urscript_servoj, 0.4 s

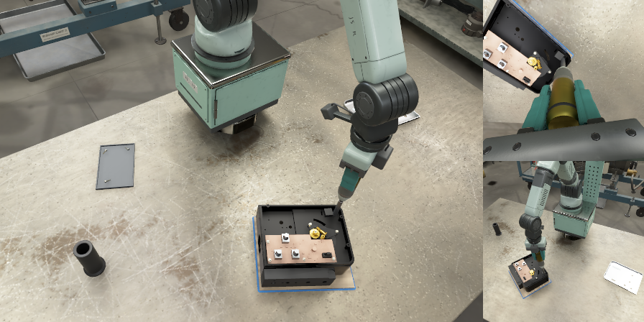R joints -3 32 -6 107 13 40 -32, 474 -19 232, 4 10 -99, -34 94 8, 33. Camera 662 -489 829, -46 40 -80, 57 82 8
servoj([-0.0517, 0.5525, -0.0974, 1.8669, 0.2353, 0.7029, -0.5543])
rq_move(165)

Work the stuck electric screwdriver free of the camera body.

servoj([-0.0094, 0.5610, -0.0767, 1.8565, 0.2612, 0.7213, -0.5951])
rq_move(253)
